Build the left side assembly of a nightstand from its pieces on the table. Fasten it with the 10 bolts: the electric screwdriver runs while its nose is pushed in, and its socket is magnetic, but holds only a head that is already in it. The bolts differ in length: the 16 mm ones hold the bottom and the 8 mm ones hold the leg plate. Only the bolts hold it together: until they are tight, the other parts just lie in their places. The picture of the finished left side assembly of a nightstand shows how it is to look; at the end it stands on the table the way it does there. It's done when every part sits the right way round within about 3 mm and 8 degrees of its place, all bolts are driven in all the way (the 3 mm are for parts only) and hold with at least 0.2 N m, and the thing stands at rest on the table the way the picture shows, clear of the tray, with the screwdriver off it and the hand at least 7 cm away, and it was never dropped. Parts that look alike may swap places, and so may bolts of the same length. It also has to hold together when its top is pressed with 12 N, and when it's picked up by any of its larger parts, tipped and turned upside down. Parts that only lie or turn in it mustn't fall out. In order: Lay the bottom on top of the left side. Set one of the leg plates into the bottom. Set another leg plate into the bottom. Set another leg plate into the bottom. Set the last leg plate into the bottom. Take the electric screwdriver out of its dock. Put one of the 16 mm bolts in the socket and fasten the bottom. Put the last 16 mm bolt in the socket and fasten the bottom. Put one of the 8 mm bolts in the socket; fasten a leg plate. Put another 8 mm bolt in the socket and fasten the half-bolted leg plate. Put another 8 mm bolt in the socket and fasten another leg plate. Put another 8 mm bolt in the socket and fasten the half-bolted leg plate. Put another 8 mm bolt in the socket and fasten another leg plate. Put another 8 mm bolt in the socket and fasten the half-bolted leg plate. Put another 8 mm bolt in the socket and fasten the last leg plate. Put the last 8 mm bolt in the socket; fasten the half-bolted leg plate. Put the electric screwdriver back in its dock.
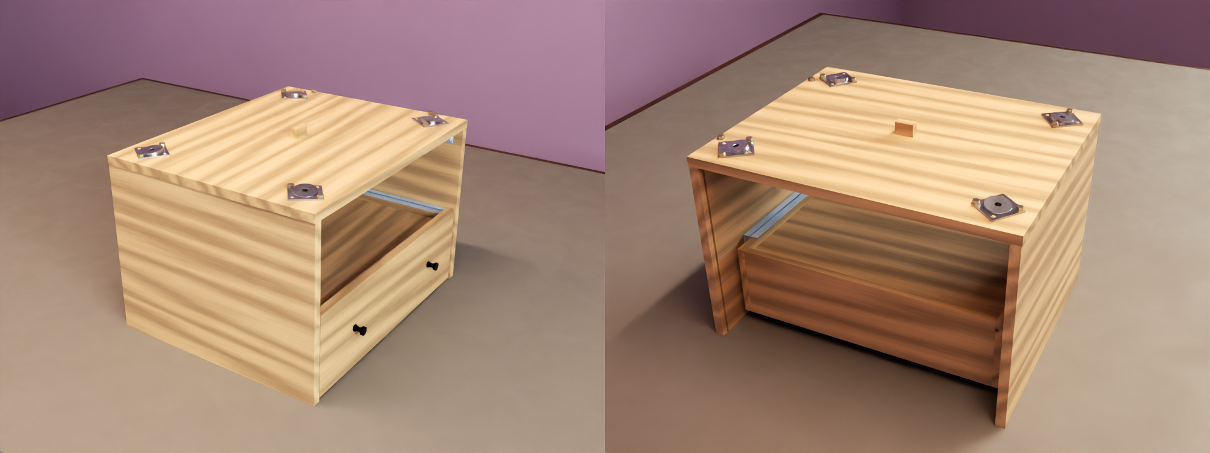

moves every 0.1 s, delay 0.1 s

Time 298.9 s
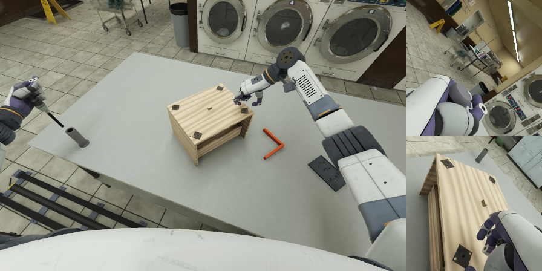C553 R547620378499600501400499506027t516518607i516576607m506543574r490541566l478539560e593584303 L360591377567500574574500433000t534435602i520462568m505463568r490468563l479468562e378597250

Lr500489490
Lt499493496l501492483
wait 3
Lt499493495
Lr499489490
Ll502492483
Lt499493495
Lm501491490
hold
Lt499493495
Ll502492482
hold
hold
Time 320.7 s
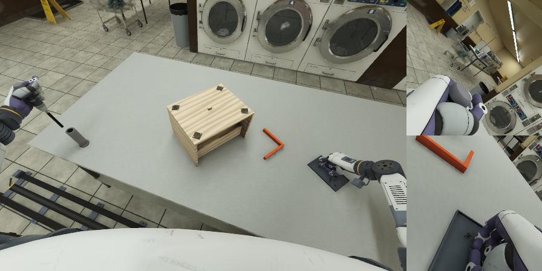C553 R644676333497600507457492590000t518541604i519554606m507544565r490542558l478541552e621606242 L360592377567500575575500433000t535435602i520462567m506463567r491468563l479469561e379598250

R501493499t500501500
R501491499t500502500
R501491499i500498499m500501499r500500499l500501500
R500493500 Ll500492485
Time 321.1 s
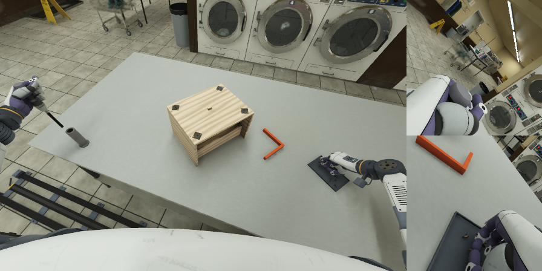C553 R644674332497600507457493590000t518540605i519554607m507544565r490542558l478541552e622605240 L360592377567500575575500433000t535435602i520462567m506463567r491468563l479469561e378597250

R500495500t501503499i501497499
R500497500
R500498500
hold
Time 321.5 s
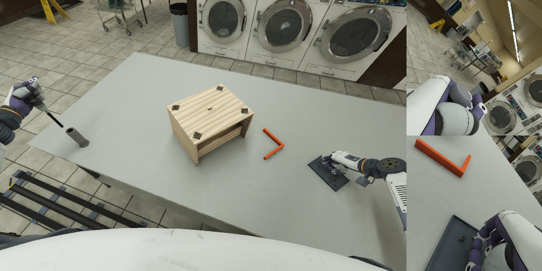C553 R644672332497600507457493590000t518541605i519554607m507545564r490542557l478542552e623604239 L360592377567500575575500433000t535435602i520462567m506463567r491468563l478469561e379597250

Ri500497498
R501500500
hold
hold
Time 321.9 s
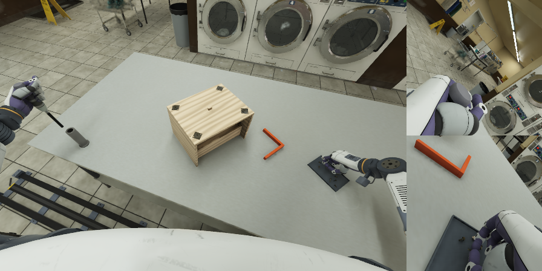C553 R644671332497600507457493590000t518541605i519554607m507545564r490542557l478542552e623604239 L360592377567500575575500433000t535435602i520462567m506463567r491468563l478469561e379597250

Lr499488491
Lt499493495
hold
Ll500492484
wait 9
Lm499491490
hold
hold
Rt500503498 Lm500491490
Lr500489490
hold
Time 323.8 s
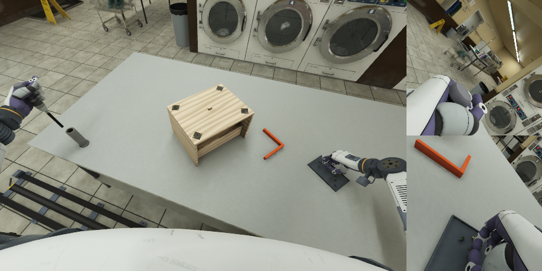C553 R644671332497600507457493590000t518541605i519554607m507545564r490542557l478542552e623604239 L360592377567500575575500433000t535435602i520462567m505463567r491468564l478469561e378598250

hold
Lr499489490
Lt499493496
Lm501491490
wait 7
Lm500491490r498489491
hold
hold
Lt499493495
hold
hold
hold
hold
hold
R500498500 L503498499499501500500
R499492500 L508496498499503500500
R494485500502498501500 L516492496499506500500r499489490
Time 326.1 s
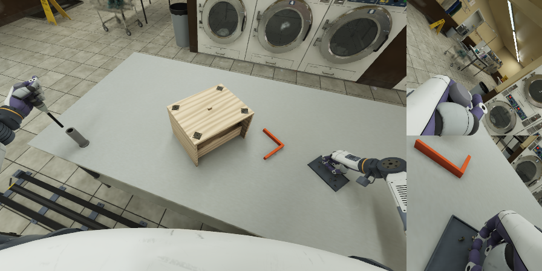C553 R644671332497600507457493590000t518541605i519554607m507545564r490542557l478542552e623604239 L360591377567500574574500433000t535435602i520462567m506463567r491468563l478469561e378597250

R484480499506494502500 L527487495498509499500e491488492
R473477499509490502500 L537483493498513499500
R466475499511487503500 L543480492498515499500e489484493
R462474500513486503500 L545479491498516499500
